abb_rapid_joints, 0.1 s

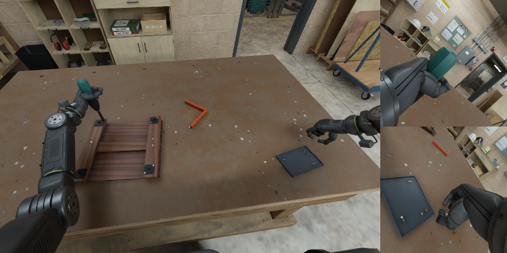R joints 74 81 -100 69 138 -49 -77, 458 -532 68, 0 0 -100, 76 64 0, 4, tips 15 28 90, 15 51 92, 5 37 62, -8 34 55, -17 33 50. L joints 38 14 9 54 95 -39 -2, 728 268 186, 50 -86 -1, -86 -50 -9, 0, tips 11 -37 96, 18 -22 94, 6 -33 64, -8 -32 64, -19 -31 62. Torso joints 691. Base. Camera 129 -12 598, 65 -8 -76, -12 -99 0
T_ROB_R: MoveAbsJ [73.7,81.5,-99.8,68.8,138.1,-48.9,-77.3], vmax, fine, tool0;
T_ROB_R: g_MoveTo 3.8;
T_ROB_R: Set_thumb [14.6,27.6,90.4];
T_ROB_R: Set_index [15.2,51.3,91.7];
T_ROB_R: Set_middle [5.1,36.7,62.2];
T_ROB_R: Set_ring [-8.3,33.7,55.3];
T_ROB_R: Set_little [-17.5,32.8,49.6];
T_ROB_L: MoveAbsJ [38.1,14.4,9.1,53.8,95.4,-38.7,-1.8], vmax, fine, tool0;
T_ROB_L: g_MoveTo 0.0;
T_ROB_L: Set_thumb [11.2,-37.3,96.4];
T_ROB_L: Set_index [18.1,-22.3,94.2];
T_ROB_L: Set_middle [5.7,-33.4,64.3];
T_ROB_L: Set_ring [-8.3,-32.1,63.6];
T_ROB_L: Set_little [-19.0,-31.2,62.4];
Set_torso [690.8];
Set_base [0.0,0.0,0.0];

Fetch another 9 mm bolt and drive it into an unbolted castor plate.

T_ROB_R: MoveAbsJ [73.8,81.4,-99.8,68.7,137.9,-48.9,-77.1], vmax, fine, tool0;
T_ROB_R: g_MoveTo 3.9;
T_ROB_R: Set_thumb [14.6,27.7,90.4];
T_ROB_R: Set_index [14.5,51.5,91.6];
T_ROB_R: Set_middle [4.7,37.0,61.6];
T_ROB_R: Set_ring [-8.3,33.7,55.4];
T_ROB_R: Set_little [-17.8,32.9,49.4];
T_ROB_L: MoveAbsJ [38.5,14.1,9.8,52.3,96.4,-39.4,-3.5], vmax, fine, tool0;
T_ROB_L: Set_thumb [17.9,-54.4,89.4];
T_ROB_L: Set_index [22.1,-4.4,77.3];
T_ROB_L: Set_middle [5.8,-34.2,59.0];
T_ROB_L: Set_ring [-8.7,-33.9,55.0];
T_ROB_L: Set_little [-18.0,-33.2,50.2];
Set_base [0.0,-0.1,0.0];
